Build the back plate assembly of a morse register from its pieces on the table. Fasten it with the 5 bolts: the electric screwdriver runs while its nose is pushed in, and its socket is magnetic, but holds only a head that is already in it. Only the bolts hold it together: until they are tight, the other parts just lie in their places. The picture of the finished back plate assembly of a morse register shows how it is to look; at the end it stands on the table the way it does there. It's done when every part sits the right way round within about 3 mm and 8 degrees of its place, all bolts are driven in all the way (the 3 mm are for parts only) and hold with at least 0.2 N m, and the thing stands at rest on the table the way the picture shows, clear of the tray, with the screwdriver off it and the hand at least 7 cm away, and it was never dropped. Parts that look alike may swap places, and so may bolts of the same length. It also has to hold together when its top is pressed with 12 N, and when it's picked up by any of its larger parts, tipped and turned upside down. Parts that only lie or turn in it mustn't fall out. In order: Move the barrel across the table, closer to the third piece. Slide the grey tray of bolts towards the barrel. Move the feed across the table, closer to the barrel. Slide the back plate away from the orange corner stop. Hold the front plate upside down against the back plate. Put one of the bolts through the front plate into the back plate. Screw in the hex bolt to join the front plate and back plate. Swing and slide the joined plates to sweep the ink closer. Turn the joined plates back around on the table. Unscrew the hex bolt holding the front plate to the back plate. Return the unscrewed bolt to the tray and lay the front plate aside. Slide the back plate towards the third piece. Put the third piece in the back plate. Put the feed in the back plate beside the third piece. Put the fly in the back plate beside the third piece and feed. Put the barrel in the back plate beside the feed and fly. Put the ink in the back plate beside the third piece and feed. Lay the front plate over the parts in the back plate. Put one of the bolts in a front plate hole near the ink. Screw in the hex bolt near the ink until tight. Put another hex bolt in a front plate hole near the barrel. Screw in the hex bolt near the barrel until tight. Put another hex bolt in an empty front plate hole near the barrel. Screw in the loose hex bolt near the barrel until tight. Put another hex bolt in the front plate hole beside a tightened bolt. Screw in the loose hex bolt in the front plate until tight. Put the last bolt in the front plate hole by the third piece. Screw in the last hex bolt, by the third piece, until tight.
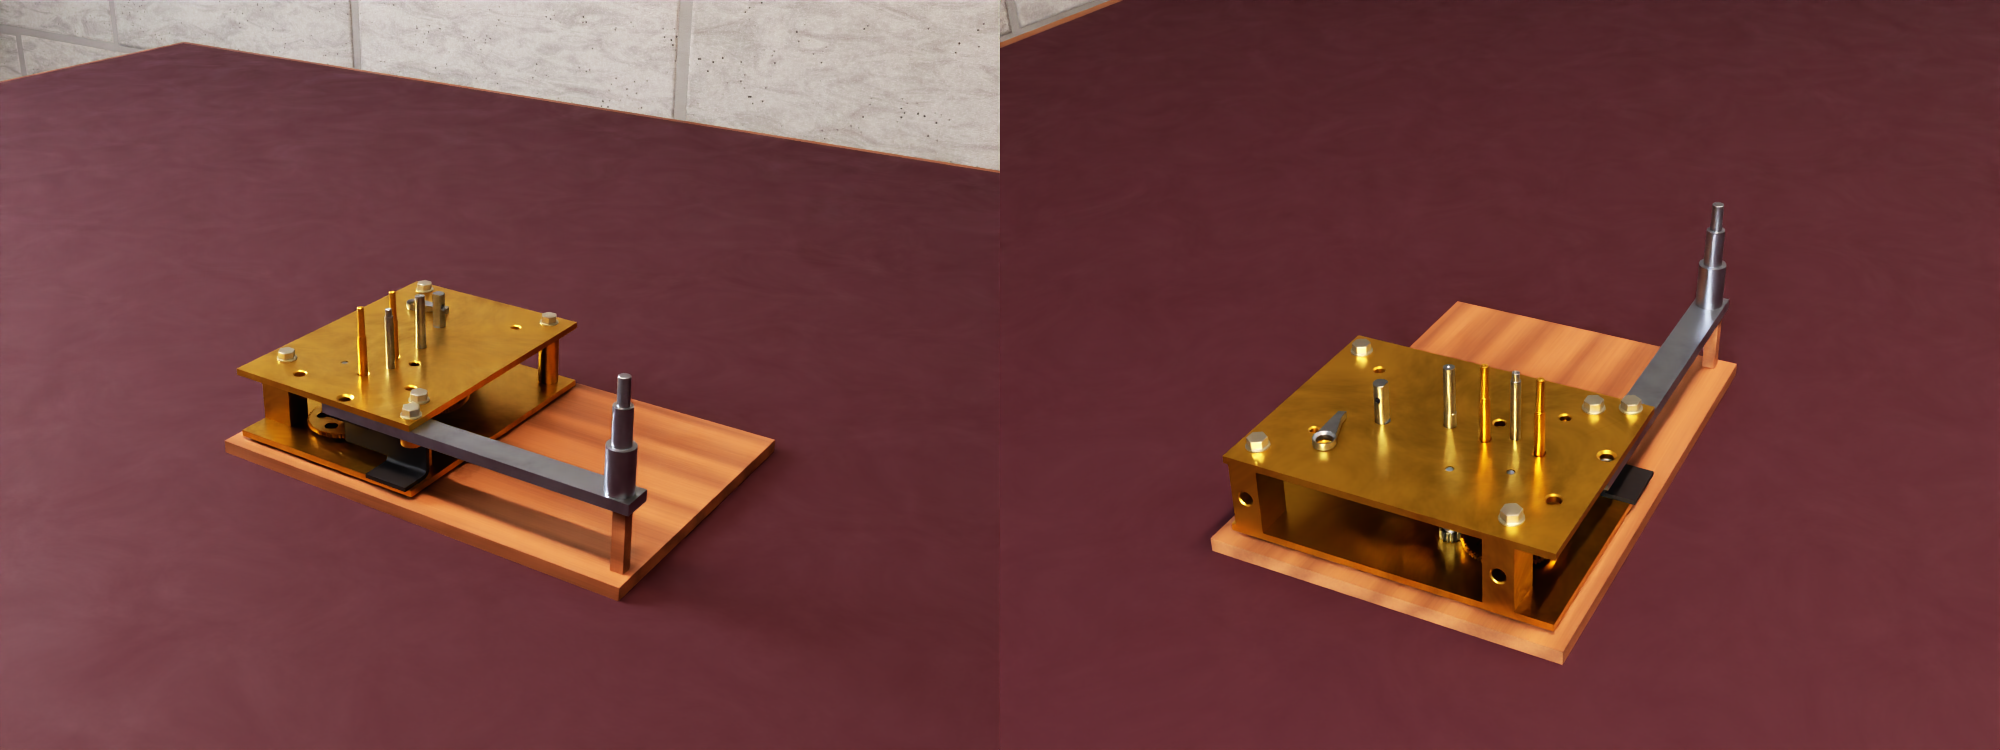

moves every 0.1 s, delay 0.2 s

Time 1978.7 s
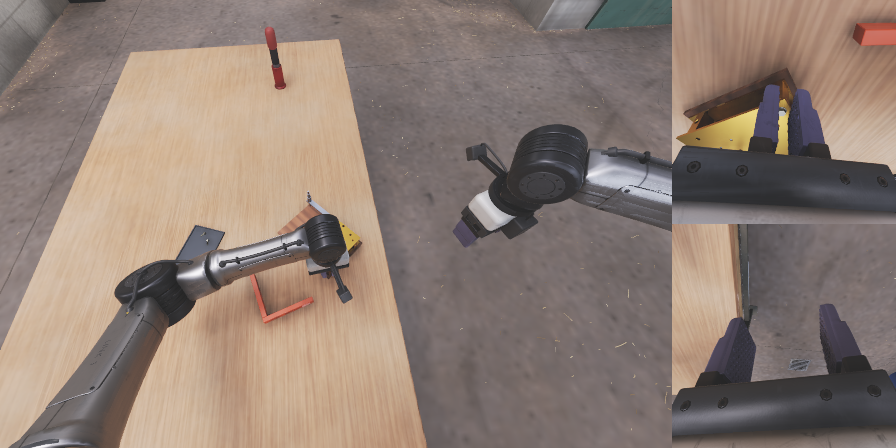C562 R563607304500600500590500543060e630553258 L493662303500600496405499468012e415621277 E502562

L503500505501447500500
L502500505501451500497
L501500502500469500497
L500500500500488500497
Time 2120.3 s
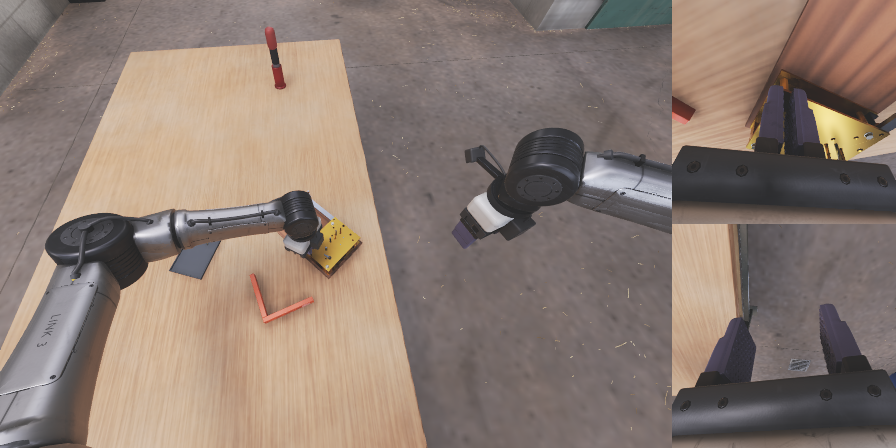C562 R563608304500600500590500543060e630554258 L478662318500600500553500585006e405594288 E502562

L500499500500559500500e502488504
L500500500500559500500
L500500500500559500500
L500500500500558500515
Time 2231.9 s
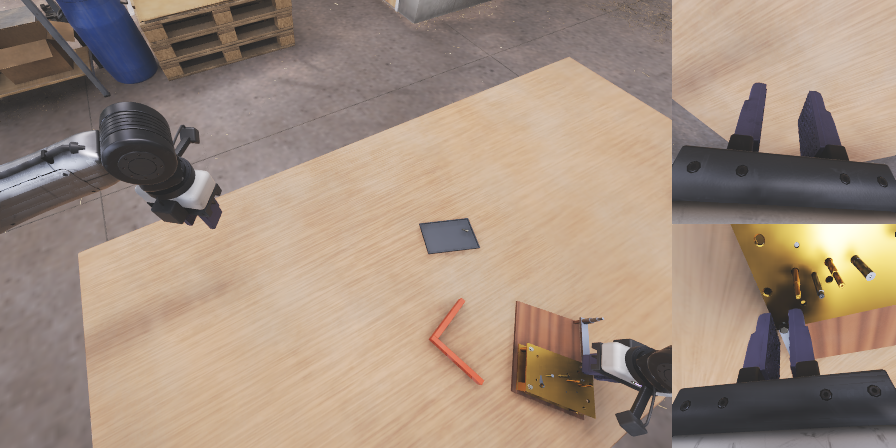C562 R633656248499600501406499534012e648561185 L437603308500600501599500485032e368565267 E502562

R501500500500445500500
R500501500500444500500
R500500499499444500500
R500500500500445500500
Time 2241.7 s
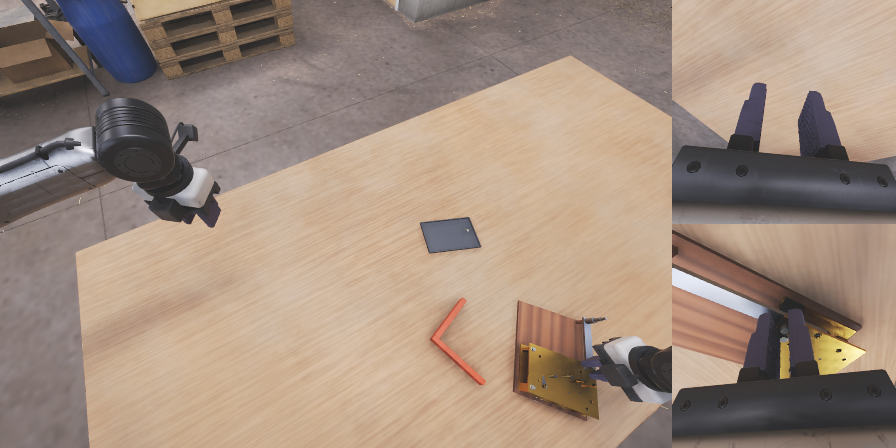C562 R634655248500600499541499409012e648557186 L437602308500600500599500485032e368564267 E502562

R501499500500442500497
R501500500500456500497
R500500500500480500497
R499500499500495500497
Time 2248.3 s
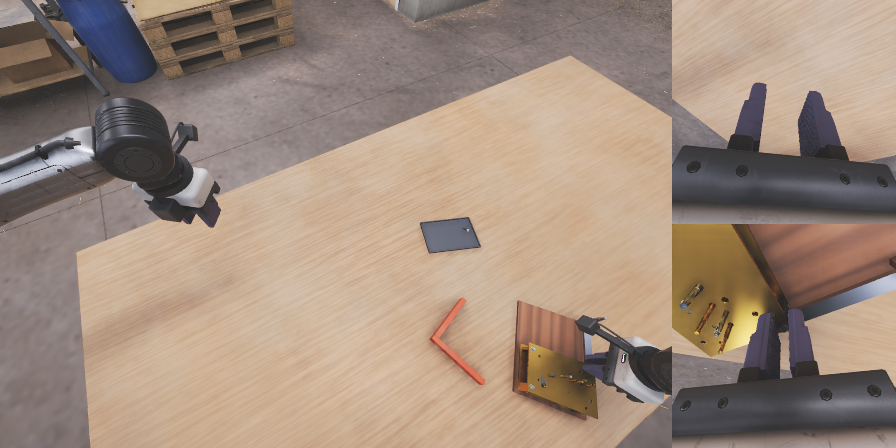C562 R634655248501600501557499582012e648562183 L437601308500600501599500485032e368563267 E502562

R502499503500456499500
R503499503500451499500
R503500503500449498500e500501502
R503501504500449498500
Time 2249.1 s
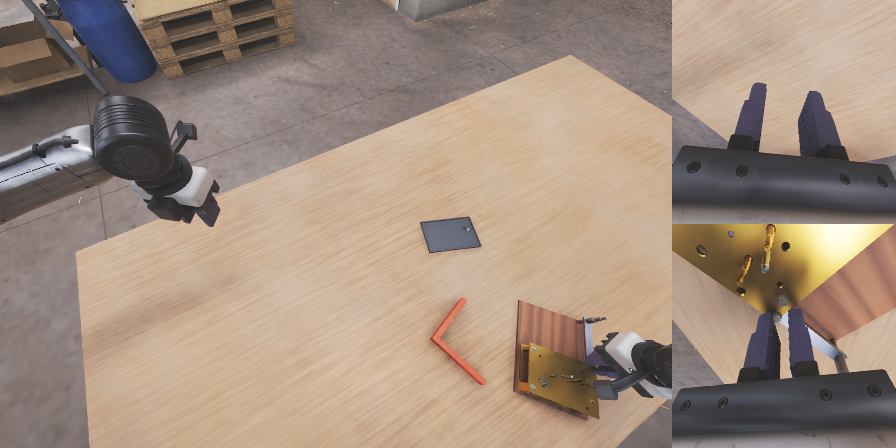C562 R635654251502600503437499578012e648560185 L437601308500600501599500485032e368563267 E502562

R501501500500492500497
R500500500500498500497
R500500501500500500497
R500500500
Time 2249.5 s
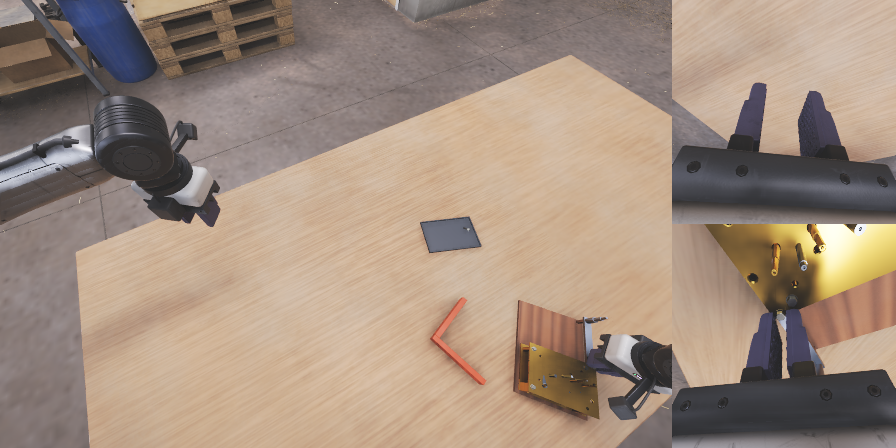C562 R636654251502600504420499560008e648559185 L437601308500600501599500485032e368563267 E502562

R500500500500501500500
R502500499500515500500
R504500496500537500500e499503496
R504500494500552500500
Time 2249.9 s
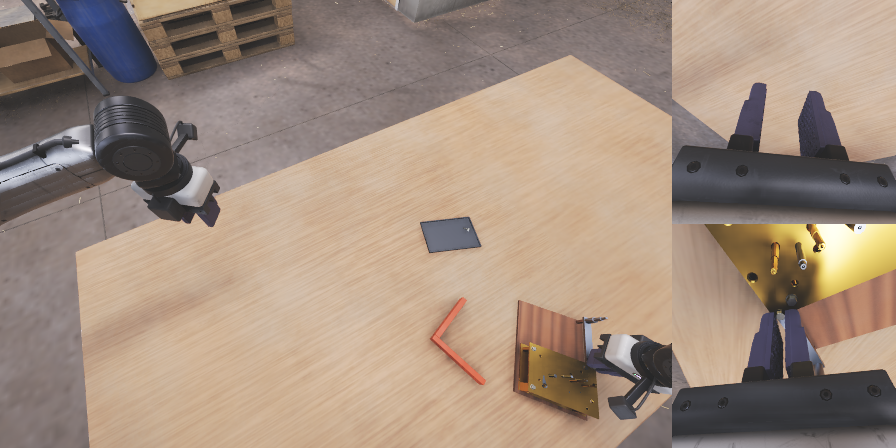C562 R636654251502600504422499563007e648559185 L437601308500600501599500485032e368563267 E502562

R504500493500556500500
R502500493500556500500
R501500493500557500500e499503495
R499500493500557500500
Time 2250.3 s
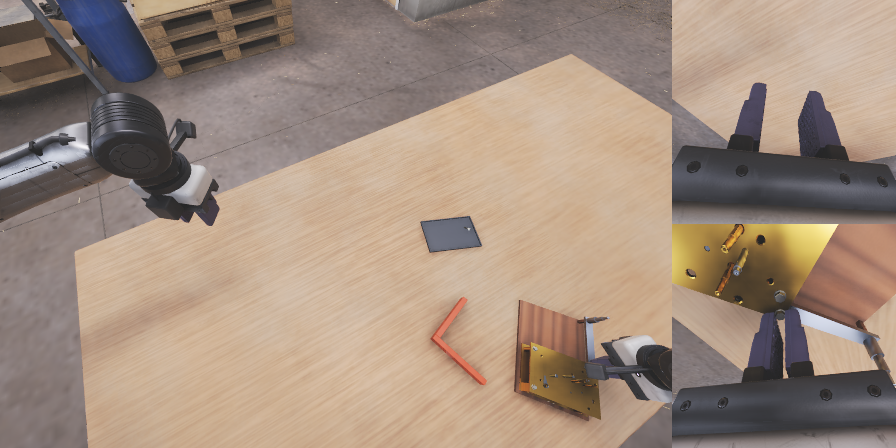C562 R637654249504600502485499599007e648559184 L437600308500600501599500485032e368562267 E502562

R497500493500556500505
R497500495500542500500
R498500498500520500500
hold
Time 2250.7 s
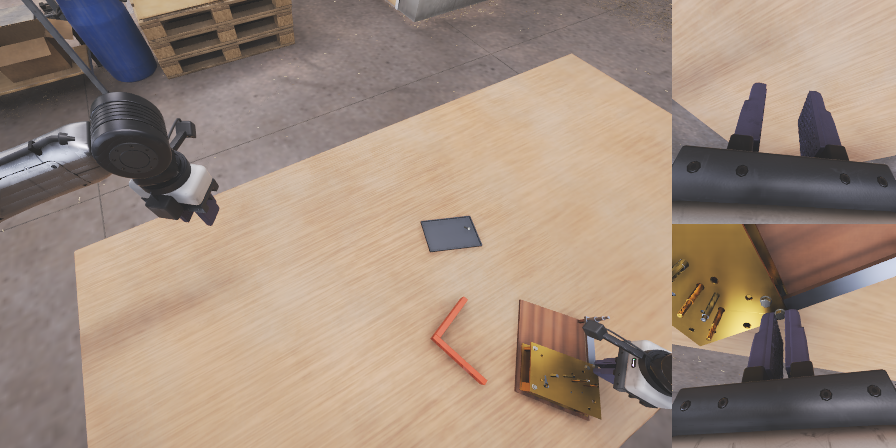C562 R637653246504600498562499579007e647559182 L437600308500600501599500485032e368562267 E502562

hold
R501500502500485500500
R503500504500462500500e501501502
R504500506500448500500
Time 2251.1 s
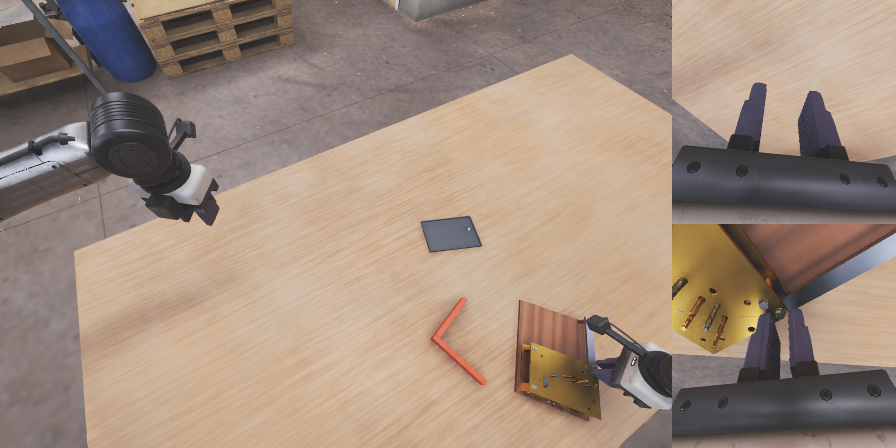C562 R637653246504600498567499574012e647559182 L437600308500600501599500485032e368562267 E502562

R503500508500444500500
R501501507499444500500e501501504
R499500508500443500500
R497500507500443500500
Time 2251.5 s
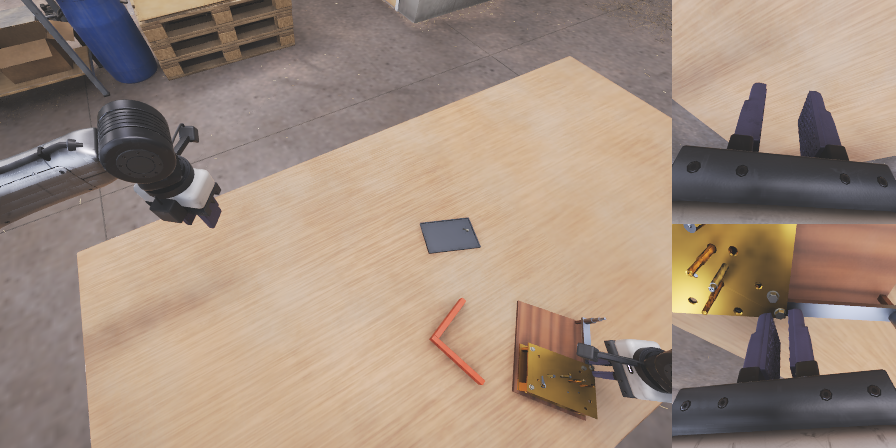C562 R638656248504600501499499600012e648561183 L437602308500600500599500485032e368563267 E502562

R496500506500444500497
R496500505500458500497
R498500502500480500497
R499500500500495500497
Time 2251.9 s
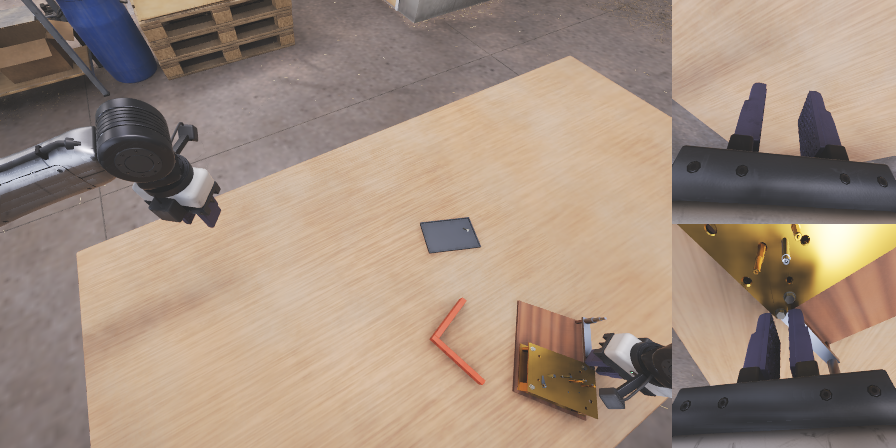C562 R636655251502600504427499568012e648560185 L437602308500600501599500485032e368563267 E502562

hold
hold
R500500499500501500497
R502500498500515500500e499503496
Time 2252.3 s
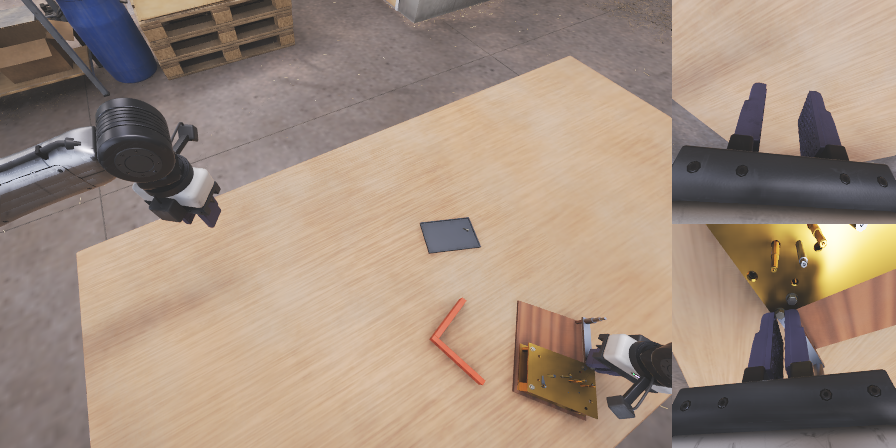C562 R636655251502600504420499561007e648560186 L437602308500600501599500485032e368563267 E502562

R503500496500537500500
R503500493500552500500
R502500493500556500500
R500500492500557500500
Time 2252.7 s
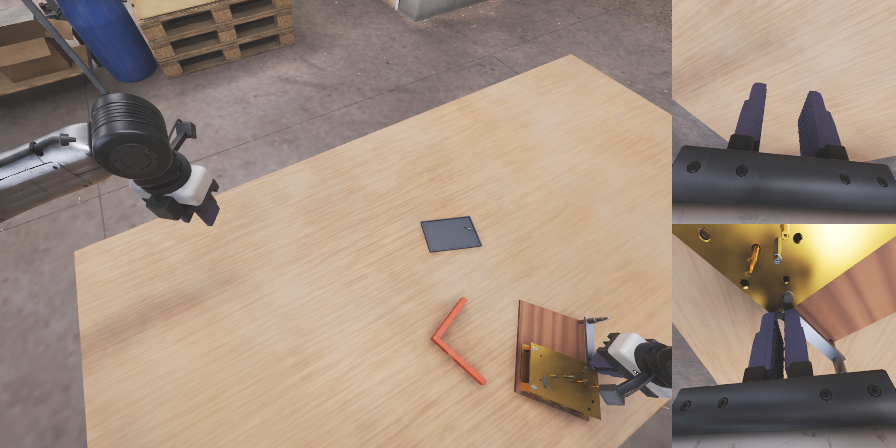C562 R637654250503600503446499584006e648559184 L437600308500600501599500485032e368562267 E502562

R499500492500557500500e499503495
R497500493500557501500
R496500493500556501506
R496500495500542500500
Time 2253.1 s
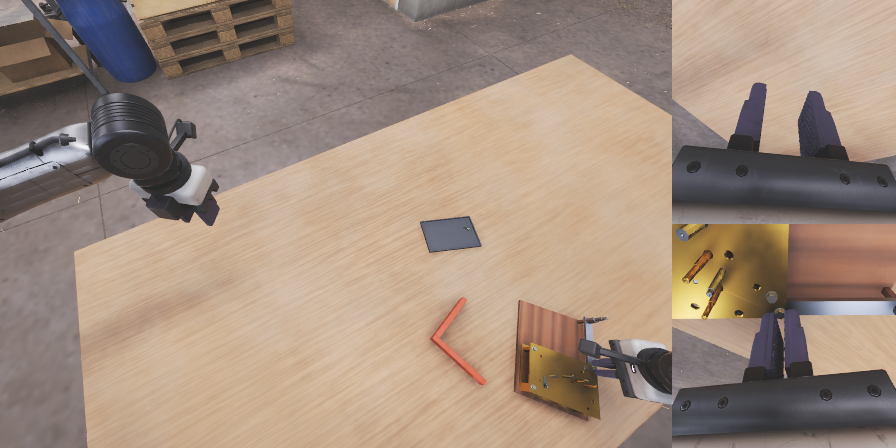C562 R637654247505600500527499596006e648559183 L437600308500600501599500485032e368562267 E502562

R498500498500519500500
R499500500
hold
R500500500500500500500
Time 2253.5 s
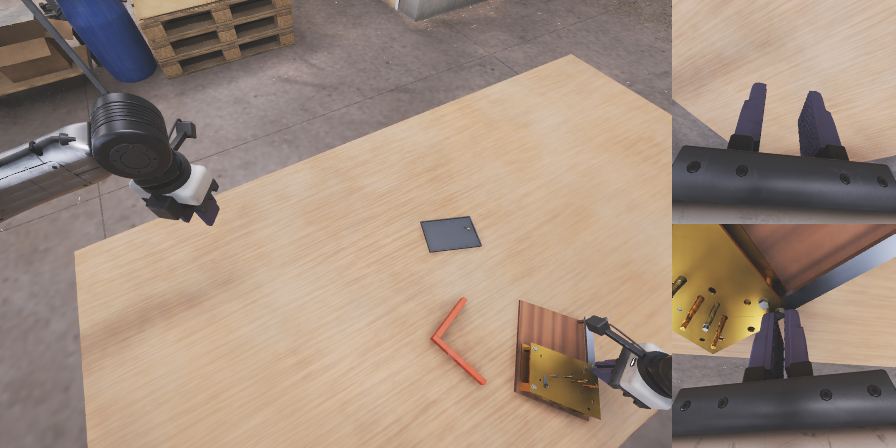C562 R637654246504600498569499573009e647559182 L437600308500600501599500485032e368562267 E502562

hold
R501500502500486500500
R503500504499463500500e501502501
R503500506499448500500
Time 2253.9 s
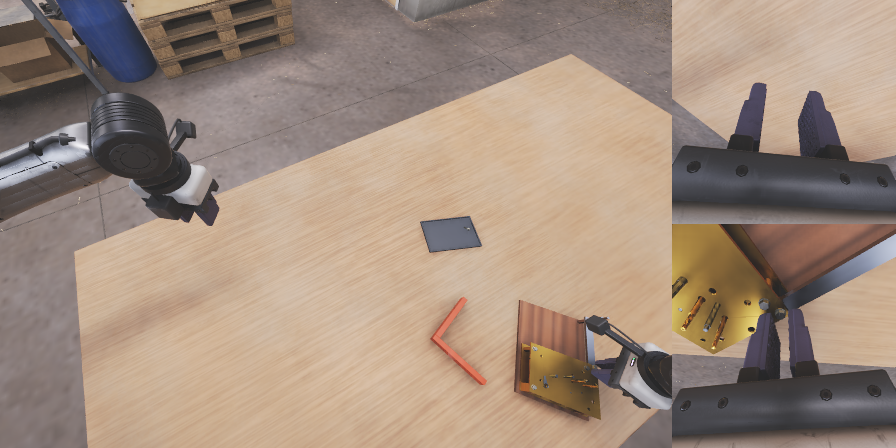C562 R637654246504600498567499574012e647559182 L437600308500600501599500485032e368562267 E502562

R502500508500444500500
R501500507500443500500
R499499508500443500500
R497500507500444500500e501501503
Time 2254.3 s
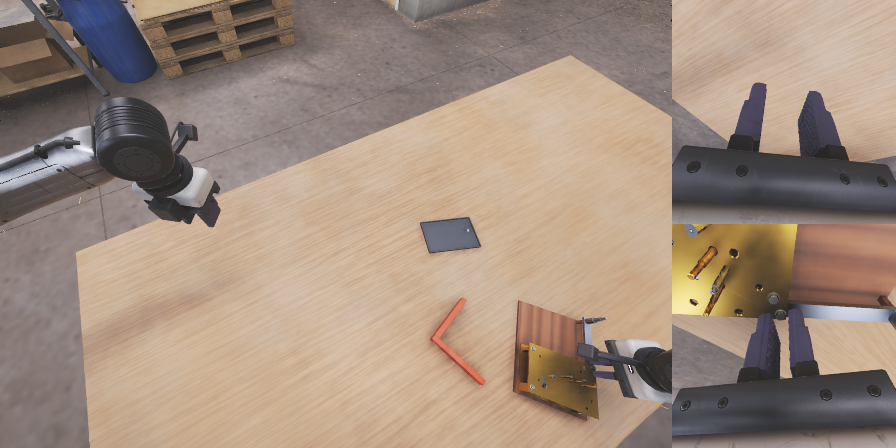C562 R637655248505600501499499600012e648560183 L437601308500600501599500485032e368563267 E502562

R496500506500444500497
R497500504500458500497
R498500502500480500505
hold
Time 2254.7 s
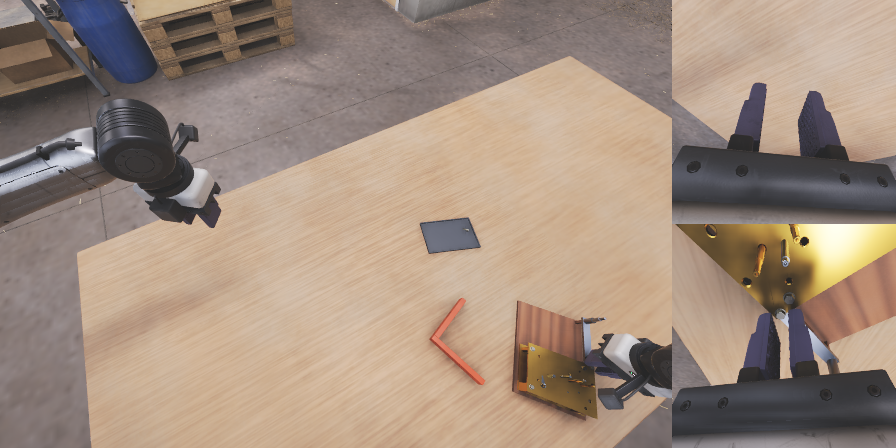C562 R636655251503600504427499568012e648561185 L437602308500600501599500485032e368563267 E502562

R500500500500500500505
hold
hold
R502500498500515500500
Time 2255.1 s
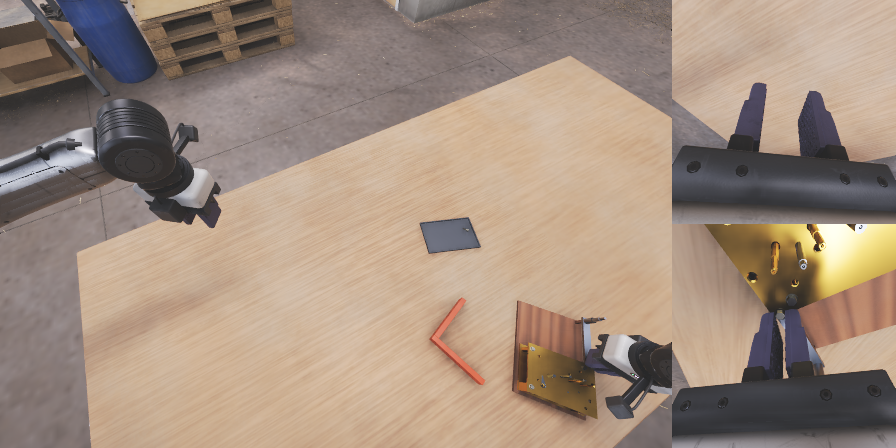C562 R636655251502600505421499561007e648561185 L437602308500600501599500485032e368563267 E502562

R503500495500537500500
R504500493500551500500e499502494
R503500493500556501500
R502500492500557501500
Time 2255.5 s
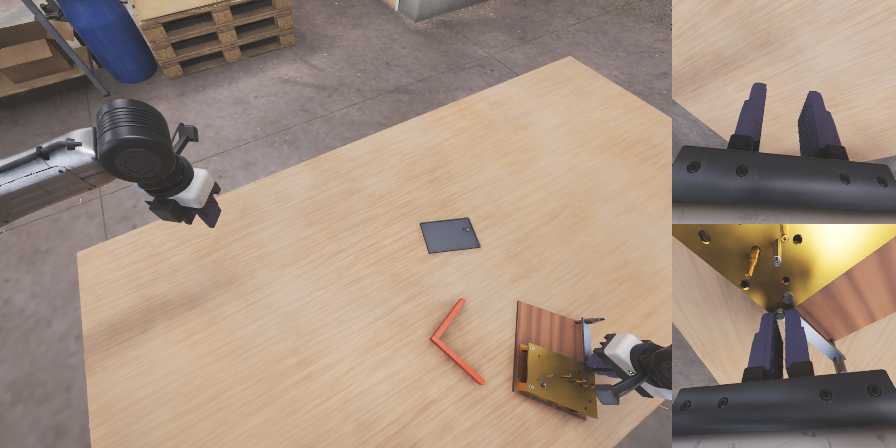C562 R637655250504600504447499585007e648560185 L437602308500600501599500485032e368563267 E502562

R500500492499556500500
R498500492499556500500e499503496
R497500493500556500514
R497500495500542500505
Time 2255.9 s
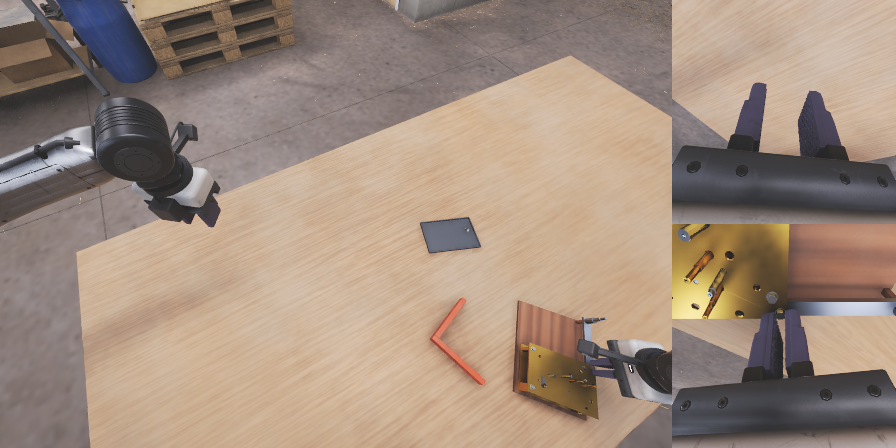C562 R637655247505600500527499596007e648560183 L437601308500600501599500485032e368563267 E502562

R499500498500520500500
hold
hold
hold
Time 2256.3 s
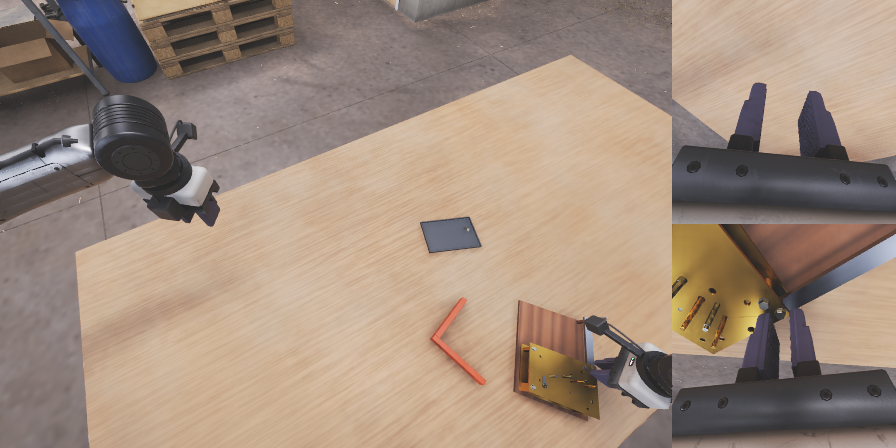C562 R637654246504600498569499572012e647560181 L437601308500600501599500485032e368562267 E502562

hold
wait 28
R500500500500499500500
R501500502500483500500
R502500504500461500500
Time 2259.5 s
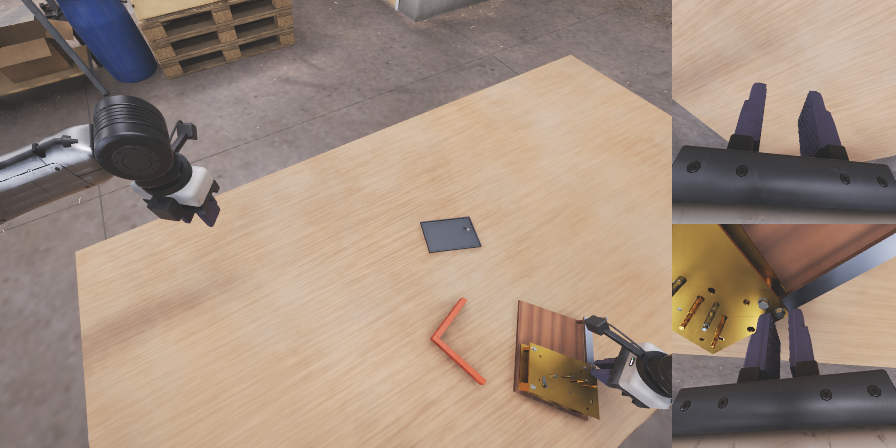C562 R637654246504600498569499573012e647560181 L437601308500600501599500485032e368562267 E502562

R503500506500447500500e501501503
R502500507500443500500
R500500508500443500500
R498500507500442500500
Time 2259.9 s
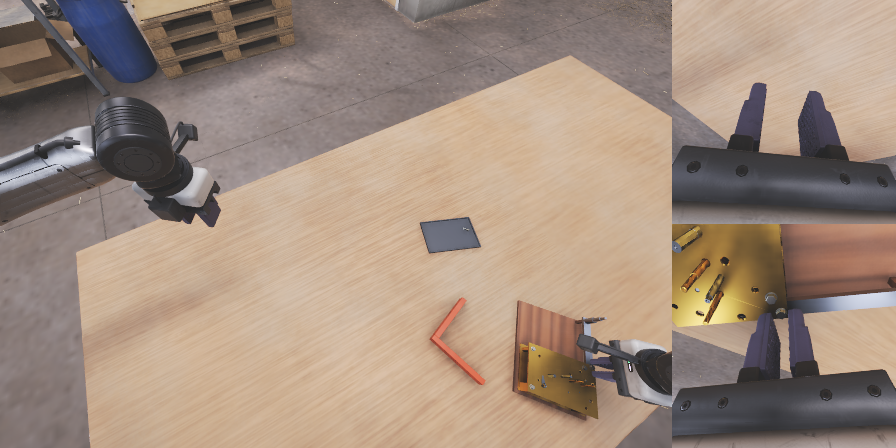C562 R638655248504600501517499599012e648561182 L437602308500600501599500485032e368563267 E502562

R497499507500442500500e500501503
R495500506500443500497
R496500504500460500497
R499499502500483500497
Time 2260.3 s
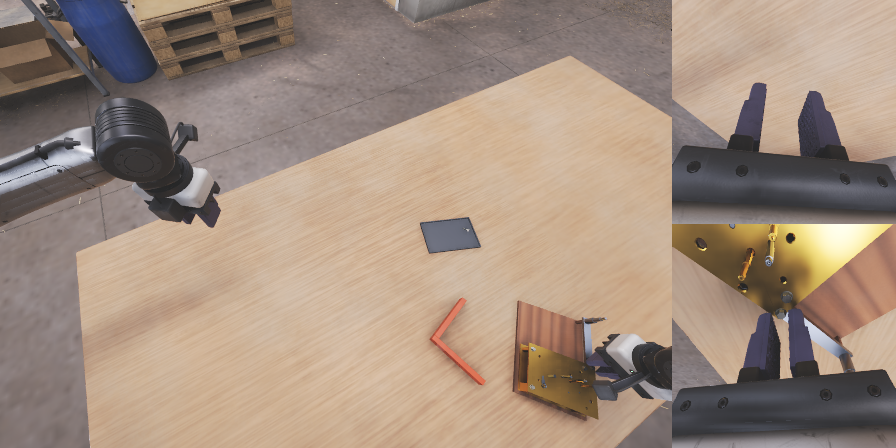C562 R636654250503600504437499578012e648559184 L437601308500600501599500485032e368562267 E502562

R500500501500496500497
R500500500500500499497
R500500499500500500497
R500500500500500500500
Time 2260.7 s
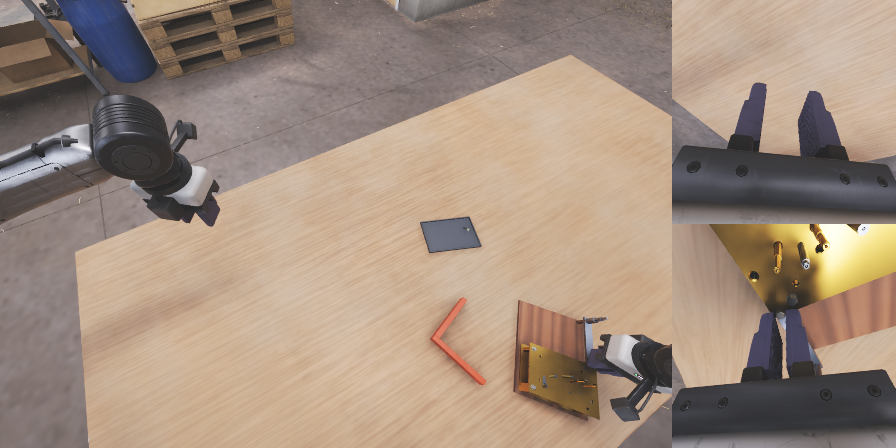C562 R636654251502600504419499558008e648559185 L437601308500600501599500485032e368562267 E502562

hold
R500500500500501500500
R502500498500518500500
R504500496500541500500
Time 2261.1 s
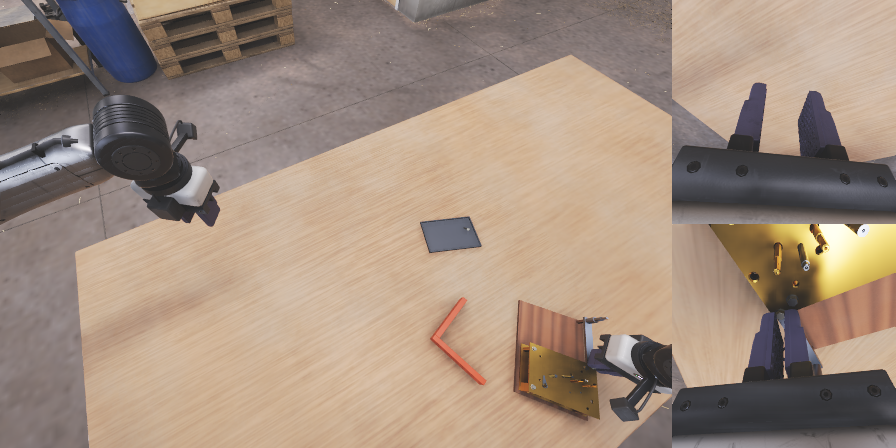C562 R636654251502600504419499559006e648559185 L437601308500600501599500485032e368562267 E502562

R504500494500555500500e499502495
R503500493500558500500 Le500498500
R502500492500559500500e499503495
R500501493500559500500
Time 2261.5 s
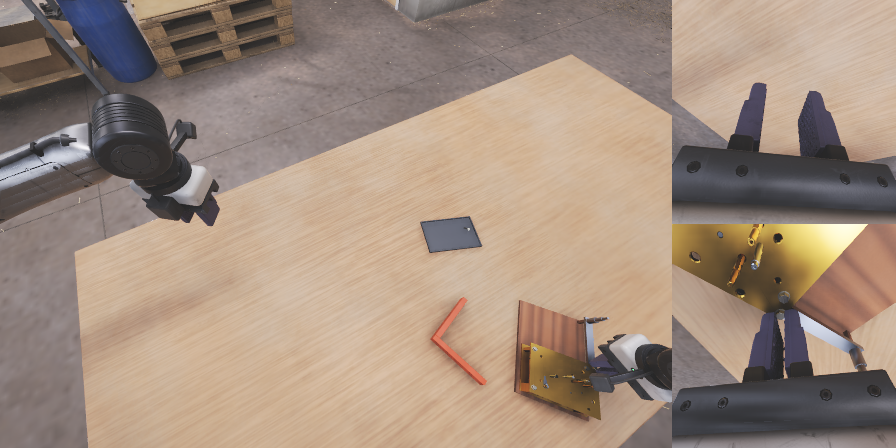C562 R637653249504600502467499594006e648559184 L437600308500600501599500485032e368562267 E502562

R499501493500559500500
R497501493500558500506
R497501496500542500500
R499501498500518500500
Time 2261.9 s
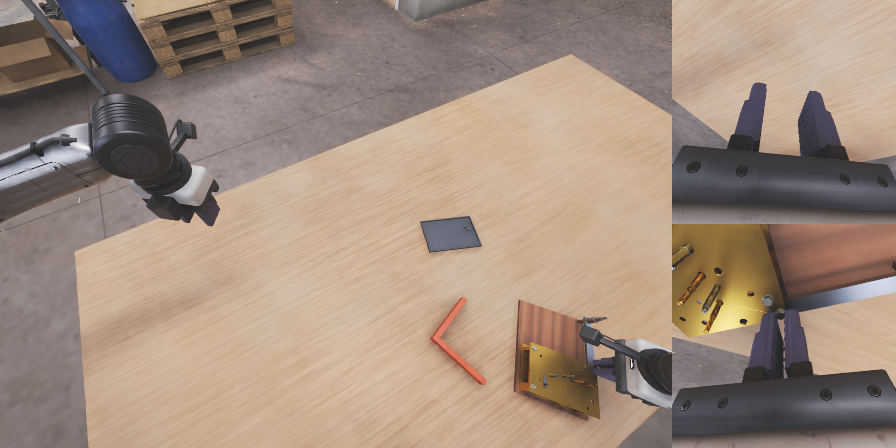C562 R637654247504600499551499586006e648560182 L437600308500600501599500485032e368562267 E502562

R500501500500504500500
hold
hold
R500499500500499500500
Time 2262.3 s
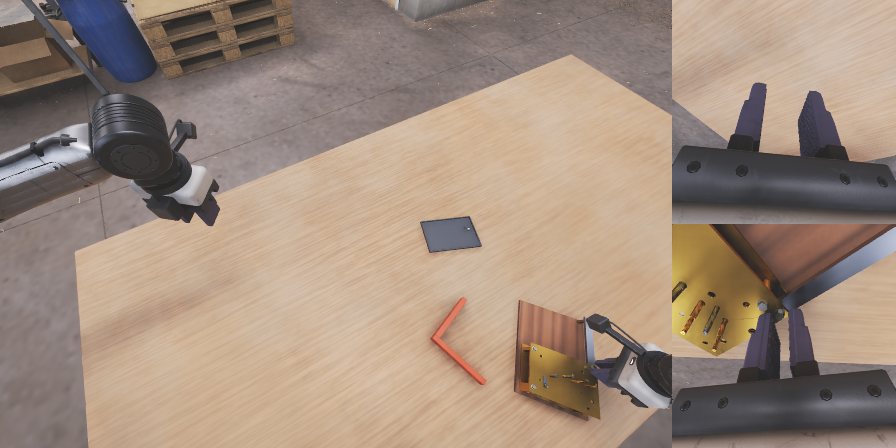C562 R637654246504600498572499569012e647560182 L437600308500600501599500485032e368562267 E502562

R501499502500482500500e500503499
R503499505500459500500
R503500507500445500500
R503500507500442500500
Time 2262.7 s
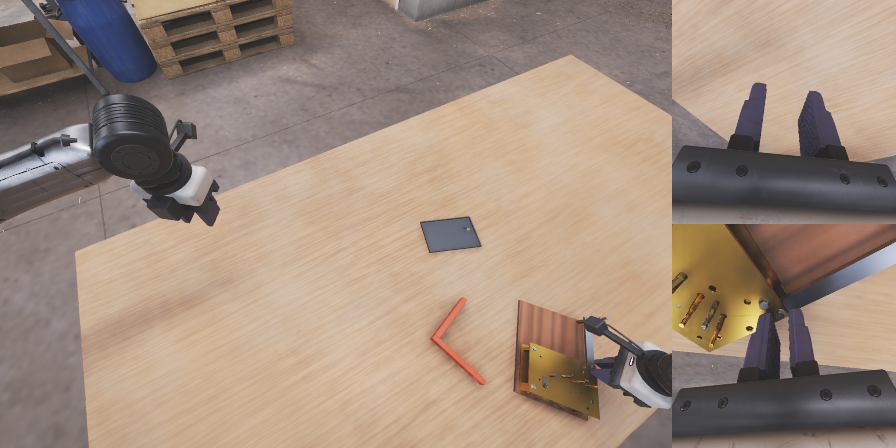C562 R637654246504600498558499581012e647560182 L437601308500600501599500485032e368562267 E502562

R501500507500441500500
R498500507500441500500e501501503
R496500507500441500500
R495500507500442500497
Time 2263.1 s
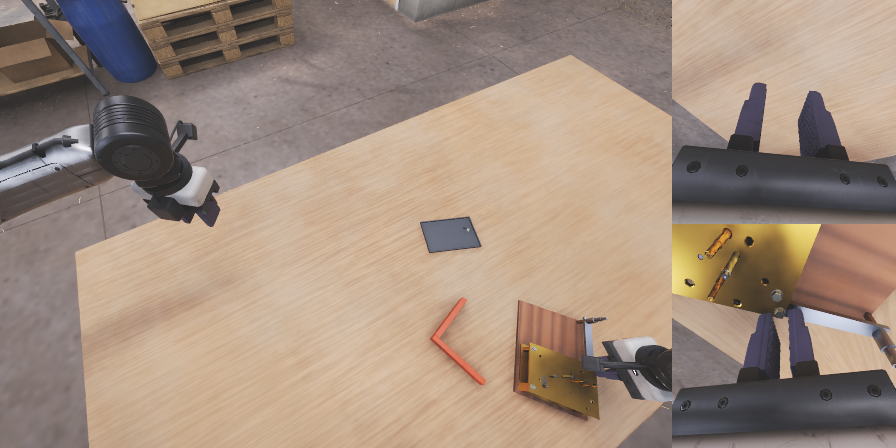C562 R637654249504600502476499597012e648560184 L437601308500600501599500485032e368562267 E502562

R497501504500458500505
R499500501500482500500
R500500500500496500505
R500500500500500500505
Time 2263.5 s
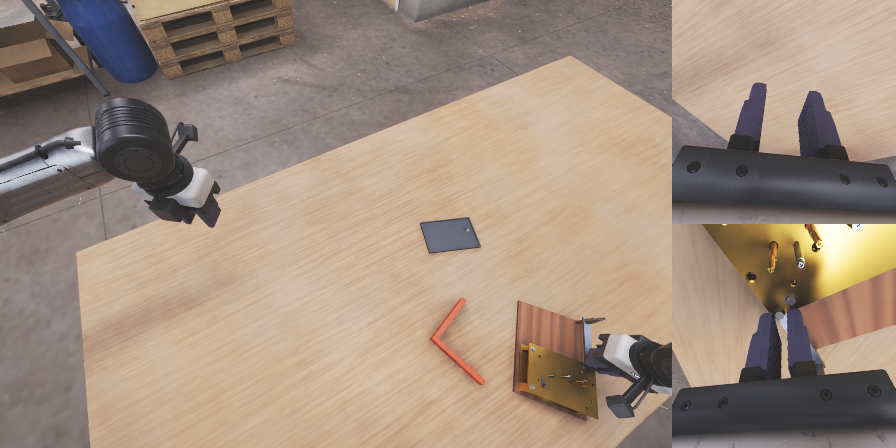C562 R636655251502600504420499559008e648560185 L437601308500600501599500485032e368563267 E502562

hold
R500500499500501500500
R501500498500517500500
R503499496500541500500e499502495
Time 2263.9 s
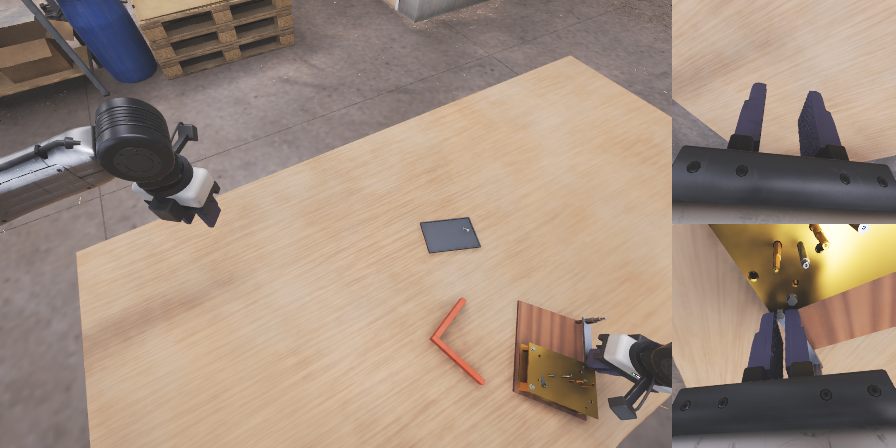C562 R636655251502600504419499559007e648560185 L437601308500600501599500485032e368563267 E502562

R504499493500555500500
R502499492500558500500
R500500492500559500500
R499500492500559500500e499503495
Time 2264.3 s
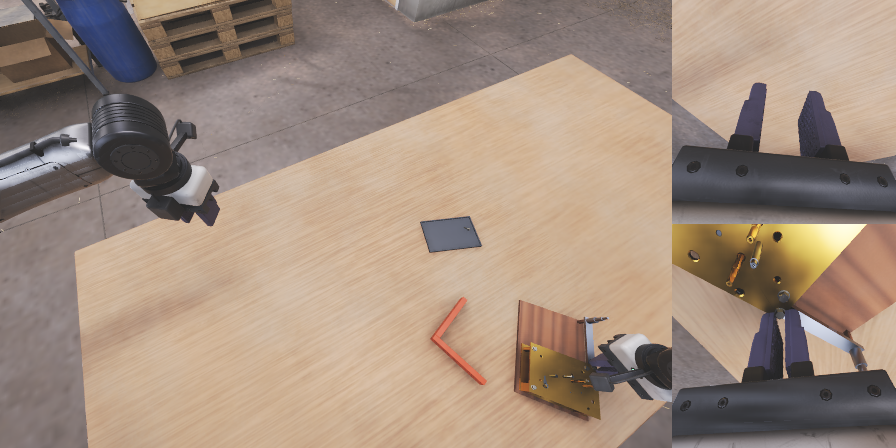C562 R637654250504600503467499594007e648559184 L437600308500600501599500485032e368562267 E502562

R497500493500559501500
R496500494500558501514
R496500496500541500505
R498500498500518500500
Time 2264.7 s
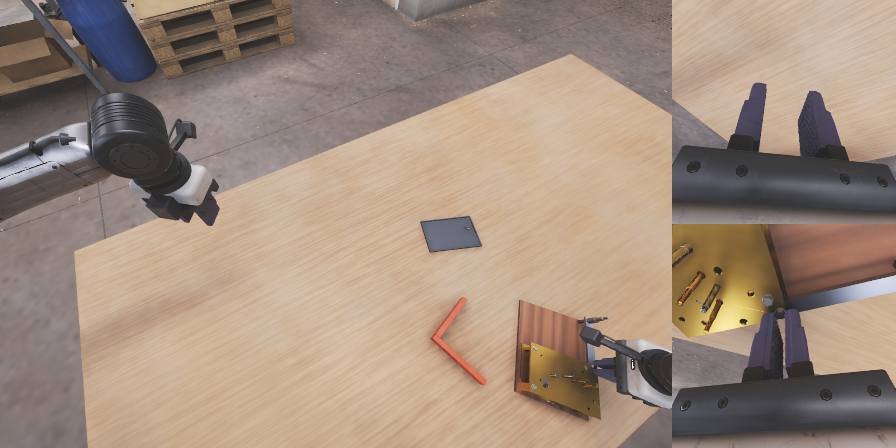C562 R637654246504600499551499586007e647560182 L437600308500600500599500485032e368562267 E502562

R500500500500504500500
hold
R500500500500500500496
R500500500500499500500
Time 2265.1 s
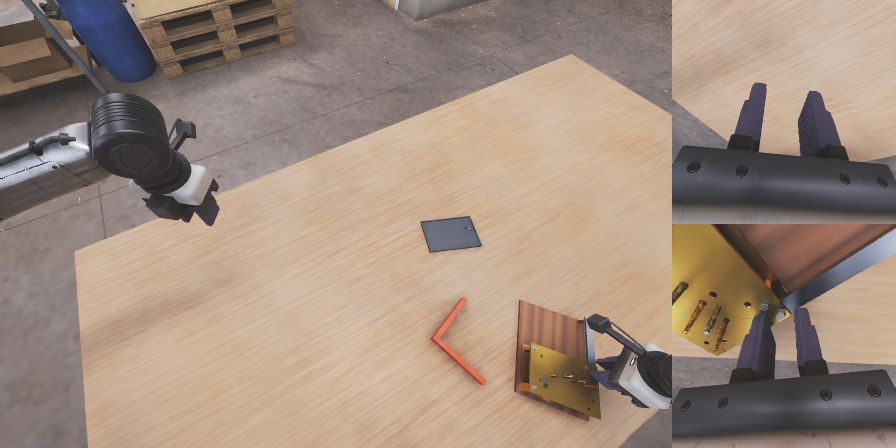C562 R637654246504600498572499569018e647559182 L437600308500600501599500485032e368562267 E502562

R502500502500482500500
R504500505500459500500e501501502
R504500506500446500495
R502500507500442500500
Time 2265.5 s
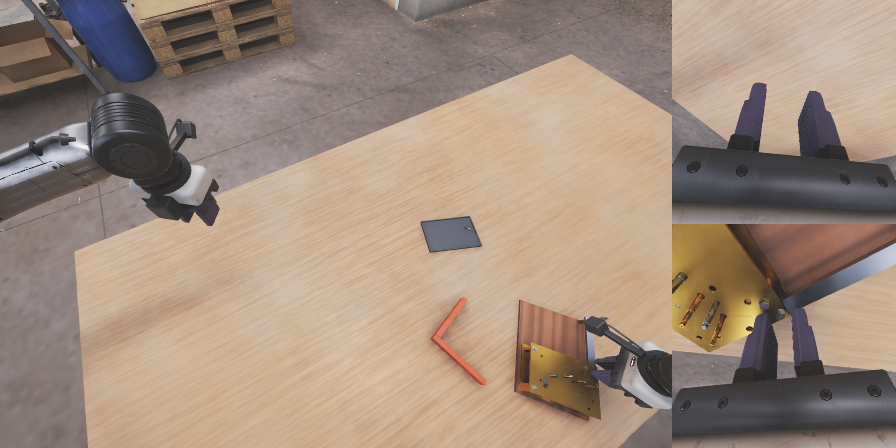C562 R637654246504600498558499581017e647559182 L437600308500600501599500485032e368562267 E502562

R500501507499441500500
R499500508500441500500e501501503
R497500507500441500500
R496500506500442500497
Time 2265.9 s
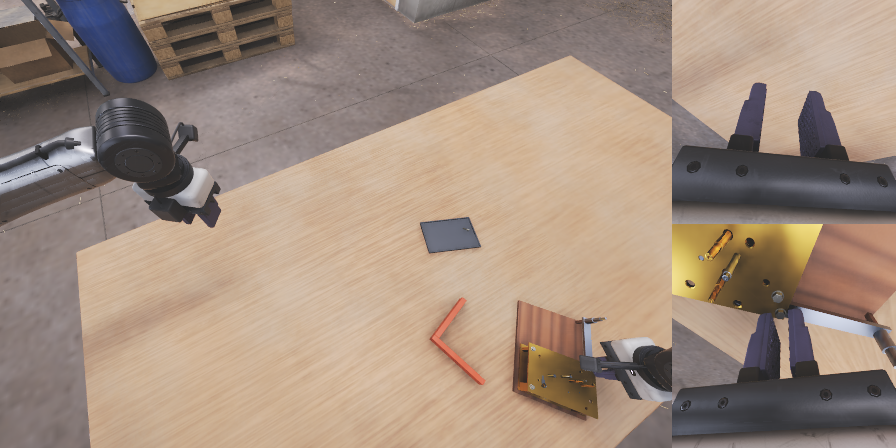C562 R637655249504600502477499597012e648560184 L437602308500600501599500485032e368563267 E502562

R496500504500458500505
R499499501500481500505
R500500500
R501500499500501500505
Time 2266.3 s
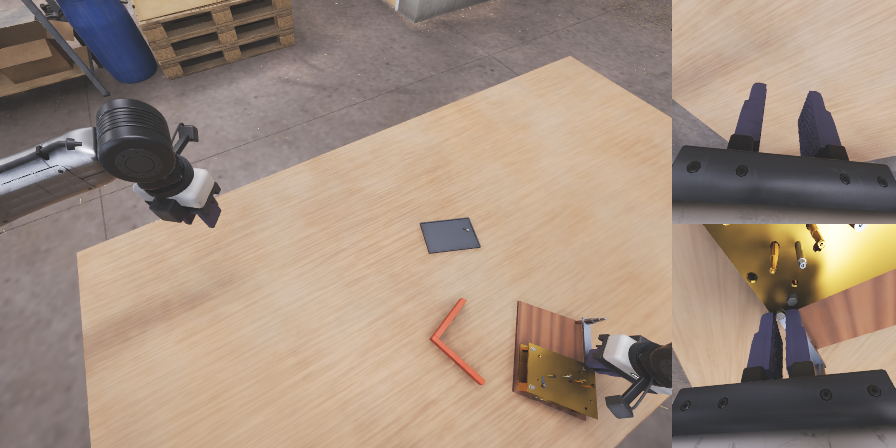C562 R636656251502600504420499560007e648561185 L437602308500600501599500485032e368563267 E502562

R502500498500518500500
R504500496500541500500e499502495
R504500494500555500500
R503500493500558500500
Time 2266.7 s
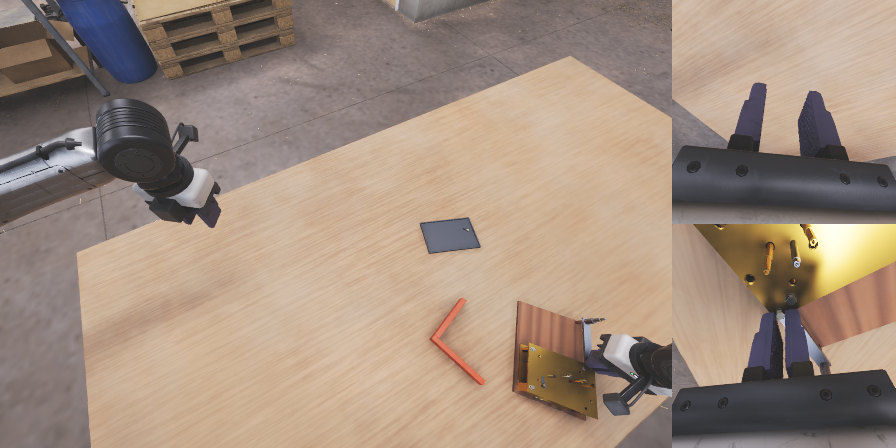C562 R636655251503600504431499573007e648560185 L437602308500600501599500485032e368563267 E502562

R501500492500558500500
R500500492500559500500e499502495
R498499493500559500500
R496499493500559500515
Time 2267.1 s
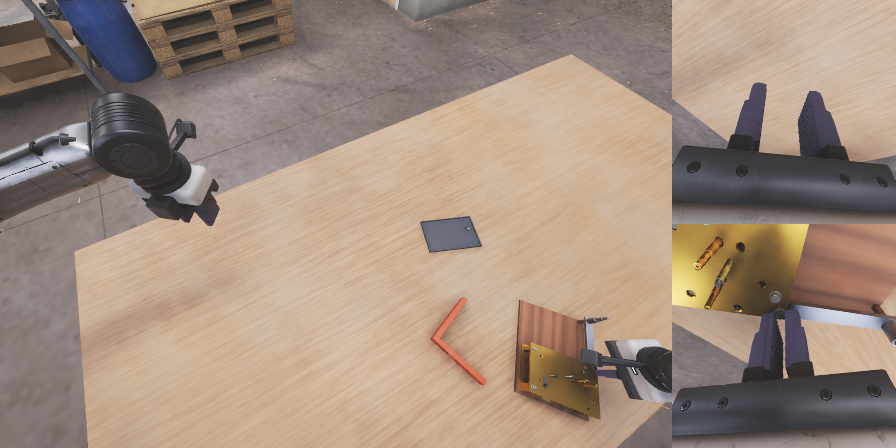C562 R638654248505600501510499600007e648559183 L437600308500600501599500485032e368562267 E502562

R496499496500542500505
R498499499500518500500
hold
hold
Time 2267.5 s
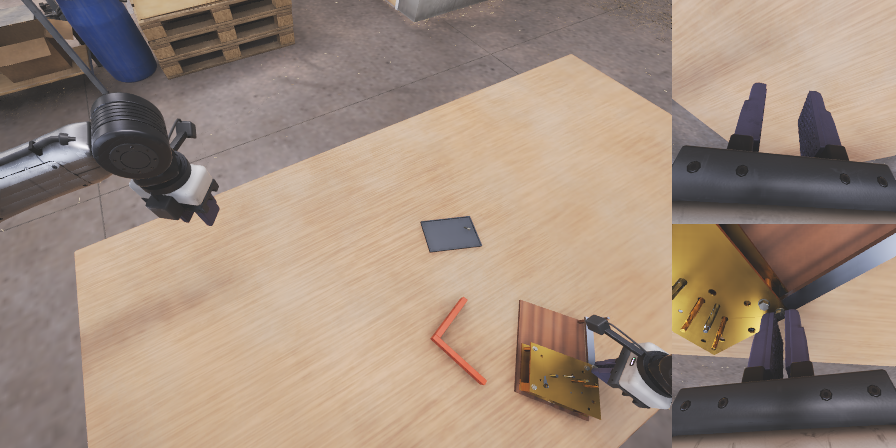C562 R637654245504600497572499570007e647559182 L437600308500600501599500485032e368562267 E502562

hold
hold
hold
hold
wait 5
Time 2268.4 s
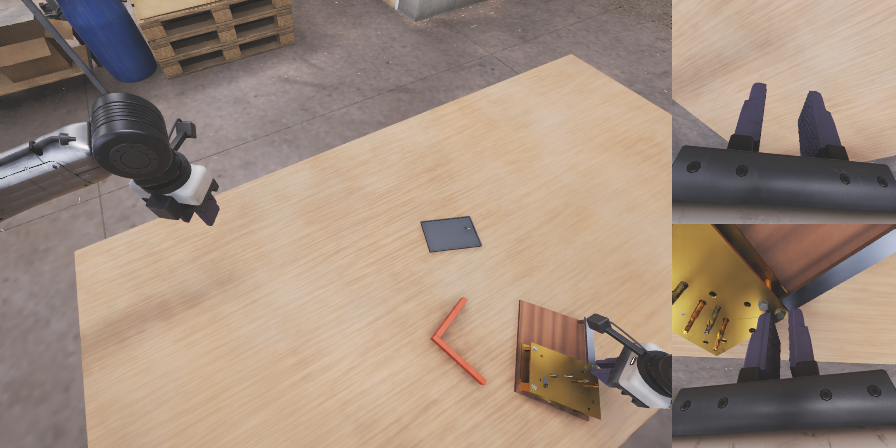C562 R636653246504600498572499570012e647559182 L437600308500600501599500485032e368562267 E502562

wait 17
R501500501500488500500
R503501503500470500500
R503501505500457500500
R502500506500453500500
R501500506500453500500
